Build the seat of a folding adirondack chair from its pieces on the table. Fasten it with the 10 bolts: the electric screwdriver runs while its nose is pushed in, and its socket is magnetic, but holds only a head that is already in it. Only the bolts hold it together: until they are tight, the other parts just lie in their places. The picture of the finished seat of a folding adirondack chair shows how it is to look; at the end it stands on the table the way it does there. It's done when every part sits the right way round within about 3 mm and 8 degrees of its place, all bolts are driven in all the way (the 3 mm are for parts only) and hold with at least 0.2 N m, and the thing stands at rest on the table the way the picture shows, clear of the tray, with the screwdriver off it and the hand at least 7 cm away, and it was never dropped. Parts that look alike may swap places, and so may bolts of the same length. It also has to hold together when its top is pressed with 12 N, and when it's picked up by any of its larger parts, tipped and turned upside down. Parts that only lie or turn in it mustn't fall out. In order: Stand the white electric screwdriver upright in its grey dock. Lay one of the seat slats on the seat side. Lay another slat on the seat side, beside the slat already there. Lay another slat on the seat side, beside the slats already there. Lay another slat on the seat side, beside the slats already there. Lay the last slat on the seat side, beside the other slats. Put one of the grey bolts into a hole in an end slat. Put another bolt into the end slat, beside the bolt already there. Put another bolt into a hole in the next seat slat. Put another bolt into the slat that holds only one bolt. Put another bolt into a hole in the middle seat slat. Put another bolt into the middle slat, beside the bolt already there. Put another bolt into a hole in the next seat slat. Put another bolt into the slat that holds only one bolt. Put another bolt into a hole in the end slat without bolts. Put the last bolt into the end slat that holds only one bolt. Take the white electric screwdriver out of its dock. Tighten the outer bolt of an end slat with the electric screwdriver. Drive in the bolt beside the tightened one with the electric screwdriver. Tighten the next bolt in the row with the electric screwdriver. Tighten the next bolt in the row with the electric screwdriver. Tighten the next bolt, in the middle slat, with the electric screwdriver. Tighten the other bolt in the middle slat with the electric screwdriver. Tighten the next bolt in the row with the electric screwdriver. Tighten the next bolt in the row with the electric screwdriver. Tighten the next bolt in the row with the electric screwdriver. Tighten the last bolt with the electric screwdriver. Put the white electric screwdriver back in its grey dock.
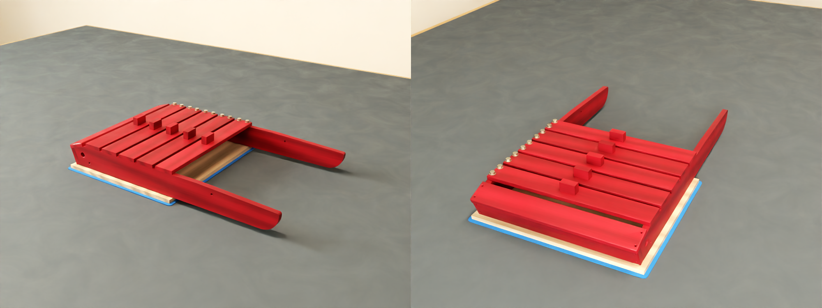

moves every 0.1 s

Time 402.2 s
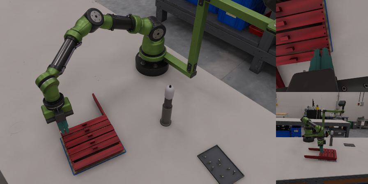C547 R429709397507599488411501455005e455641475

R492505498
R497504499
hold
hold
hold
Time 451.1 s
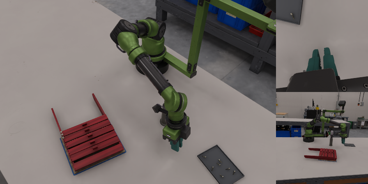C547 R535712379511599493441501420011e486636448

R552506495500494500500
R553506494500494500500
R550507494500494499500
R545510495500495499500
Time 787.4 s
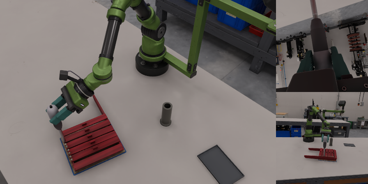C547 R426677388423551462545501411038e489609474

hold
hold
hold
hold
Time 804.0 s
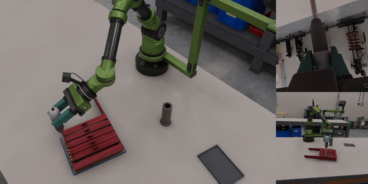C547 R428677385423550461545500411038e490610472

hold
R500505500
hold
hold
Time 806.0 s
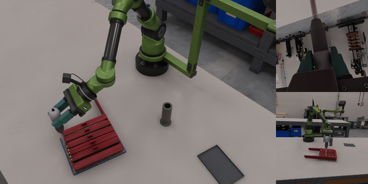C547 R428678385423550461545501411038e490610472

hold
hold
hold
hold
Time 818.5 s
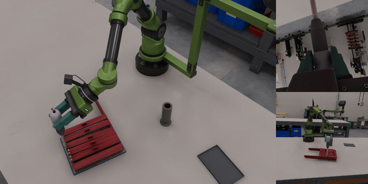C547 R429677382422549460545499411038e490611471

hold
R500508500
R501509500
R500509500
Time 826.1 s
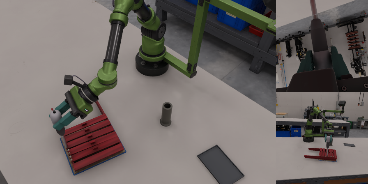C547 R429677382423549460545499411038e490611471

R500506501
hold
hold
R499506500
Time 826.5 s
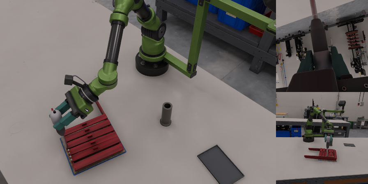C547 R430677382422549460545499411038e490611471

hold
hold
hold
hold
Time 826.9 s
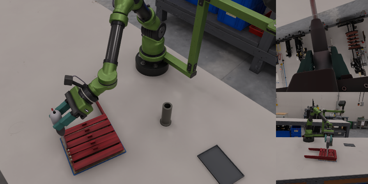C547 R429677382422549460545499411038e490611470

hold
hold
hold
hold
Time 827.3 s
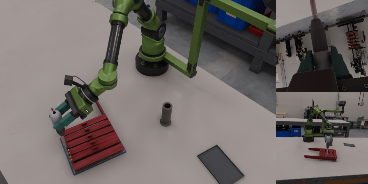C547 R429678382422549460545499411038e490611470

hold
hold
hold
hold
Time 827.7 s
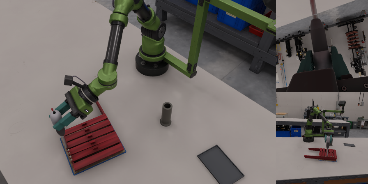C547 R429678382422549460545499411038e490611470

hold
hold
hold
hold
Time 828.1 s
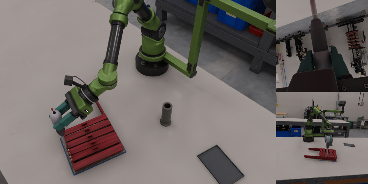C547 R429678382422549460545499411038e490611470

hold
hold
hold
hold
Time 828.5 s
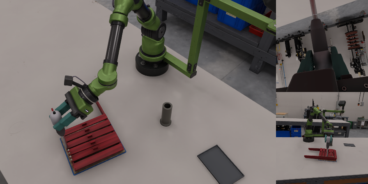C547 R430678382423549459546499411038e490611471

hold
R500505501
R499506501
hold
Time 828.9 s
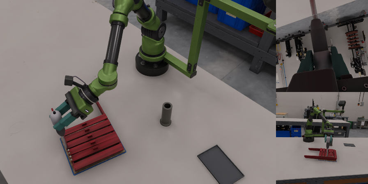C547 R429678382422549460545499411038e490611470

hold
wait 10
R500503500501497500500
R500499500501495500500
R501490502500499500500
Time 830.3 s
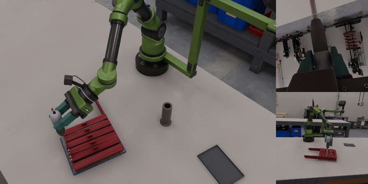C547 R430677382424549457549499413038e490610472

R503484502500504500500
R503485501
R501493500
R499498500500500501500
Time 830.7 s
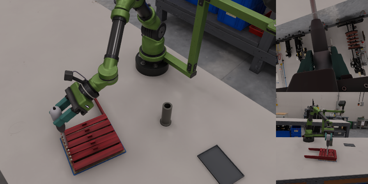C547 R430673383423549460546499411038e492609472

Re497501501
hold
hold
hold
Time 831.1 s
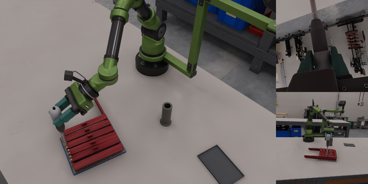C547 R430673383422549460546500411038e491610473

hold
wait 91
R501499498
R503500494
R505502491
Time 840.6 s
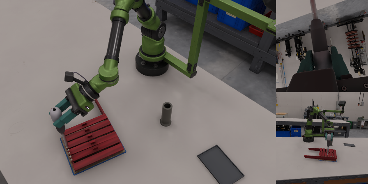C547 R431673381422549460546500411038e491610472

R506503490
R504503492
R502503496
R500502499
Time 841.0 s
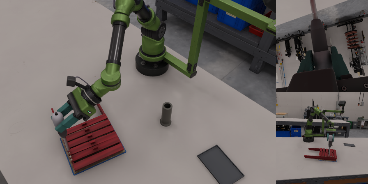C547 R432675378422549460545500411038e491612469

R499503500
hold
R500502501
R500503501
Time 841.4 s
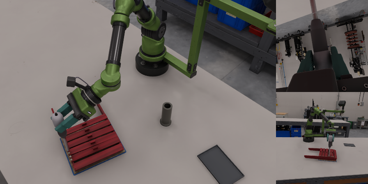C547 R432675378422548460546499411038e491612469

R500504501
R500504500500497500500
R499504500500490500500
R499503500500490500500
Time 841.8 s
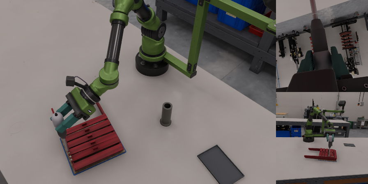C547 R432675378426548453553499415038e490611471

R498503501500502500500
R498503501501514500500
R498504502501518499500
R499504502500513499500
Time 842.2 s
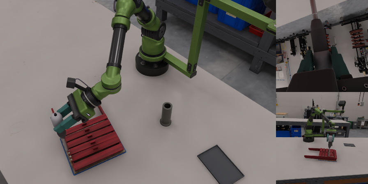C547 R431676379419549467538499407038e491613467

R500504500500499500500
R501504499500490500500
R501505500500492499500
R501506500
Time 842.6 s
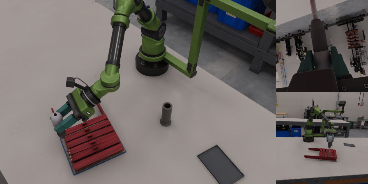C547 R431676378422548460545500411038e491612468

R501507500
R501507500500500499500
R502507500
hold
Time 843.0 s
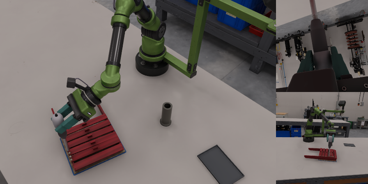C547 R432676378422548460545499411038e491612468

R499506501
R498507500
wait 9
R498508500
hold
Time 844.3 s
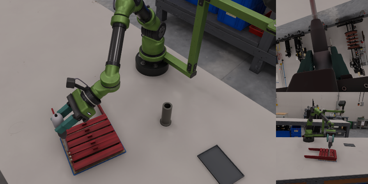C547 R432676378422549460545499411038e491612468

R498508501
hold
hold
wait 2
R499509500
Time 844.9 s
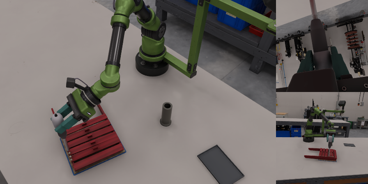C547 R432676378422549460545499411038e491612468

hold
hold
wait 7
R499510501
hold
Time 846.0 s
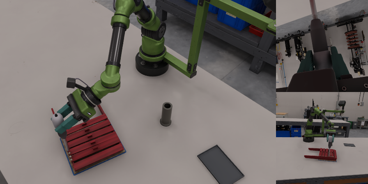C547 R432676378422548460545499411038e491612468

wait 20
R499507501
R499503502
R499501502
R499500501501498500500
